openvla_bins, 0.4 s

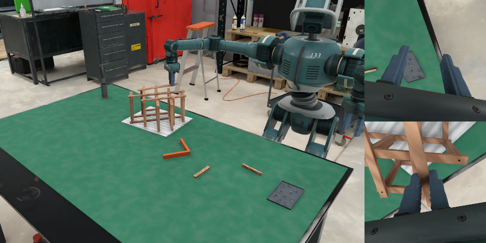R -59 -213 1792, 0 90 44, -41 -40 82, 13. L 627 30 1182, -1 90 44, 28 43 -86, 46. Base. Camera 821, 1 -90 -44

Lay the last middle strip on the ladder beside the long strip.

88 113 156 128 151 139 0 128 128 128 128 128 128 107 128 128 128
